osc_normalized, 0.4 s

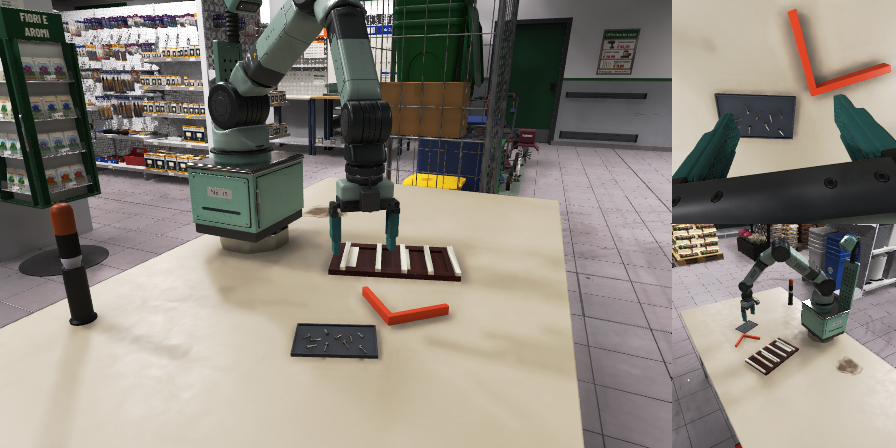R 434 -266 154, 1 1 -100, 82 58 1, 94. Camera 701 -980 450, -39 86 -32, 91 41 0

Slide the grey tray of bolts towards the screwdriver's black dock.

[-0.102, -0.341, 0.078, 0.003, 0.000, 0.021, -1.00]
